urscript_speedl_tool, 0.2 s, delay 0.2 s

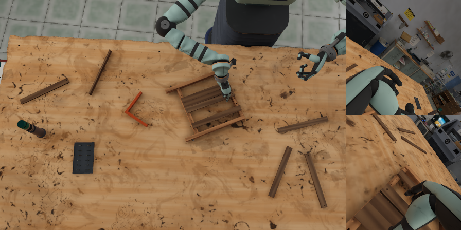R 254 1413 484, -4 99 13, 36 13 -92, 61, tips 13 -10 103, 13 89 104, 5 37 62. L 453 1024 450, -100 0 5, 4 -26 97, 26, tips 13 -13 91, 13 -66 92, 5 -36 62. Base. Camera 1466, 1 97 25, 100 -1 0

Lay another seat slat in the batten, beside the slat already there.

speedl(in_tool([-0.003, -0.015, 0.013, 0.00, 0.00, 0.00]), a=5) # right
rq_move(64) # right
set_thumb([0.000, 0.000, 0.000]) # right
set_index([0.000, 0.000, 0.000]) # right
set_middle([0.000, 0.000, 0.000]) # right
speedl(in_tool([0.000, 0.000, 0.000, 0.00, 0.00, 0.00]), a=5) # left
rq_move(173) # left
set_thumb([0.000, 0.000, 0.000]) # left
set_index([0.000, 0.000, 0.000]) # left
set_middle([0.000, 0.000, 0.000]) # left
set_base([0.000, 0.000, 0.00])
